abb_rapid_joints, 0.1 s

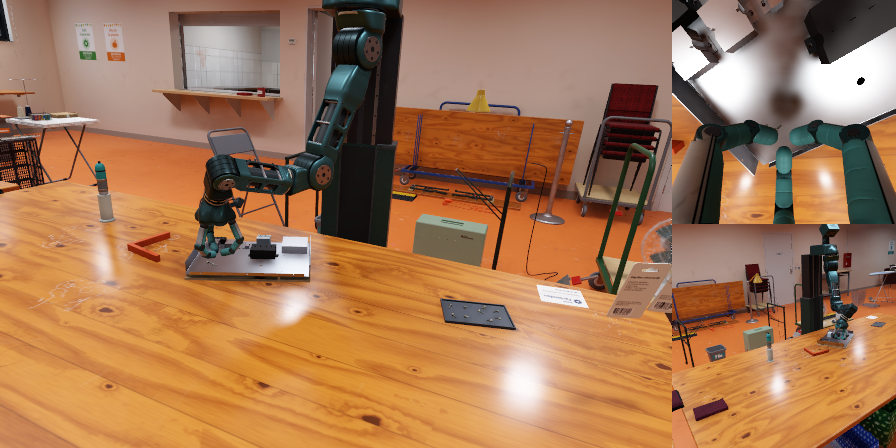R joints 36 18 85 -41 -106 -92, 355 -290 44, 1 0 -100, 72 70 0, 16, tips 0 -17 137, 14 8 137, -14 8 137. Torso joints 686. Base. Camera 1263 180 494, -93 -17 -34, -19 98 5
MoveAbsJ [36.5,18.4,85.2,-41.3,-106.2,-91.5], vmax, fine, tool0;
g_MoveTo 15.7;
Set_thumb [0.0,-16.7,137.5];
Set_index [13.9,8.0,137.0];
Set_middle [-13.6,7.9,137.0];
Set_torso [685.7];
Set_base [0.0,0.0,0.0];

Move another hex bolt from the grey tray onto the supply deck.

MoveAbsJ [33.7,16.7,93.2,-42.5,-109.7,-97.2], vmax, fine, tool0;
g_MoveTo 15.1;
Set_thumb [0.0,-16.5,137.4];
Set_index [14.0,8.1,136.7];
Set_middle [-13.2,8.2,136.9];
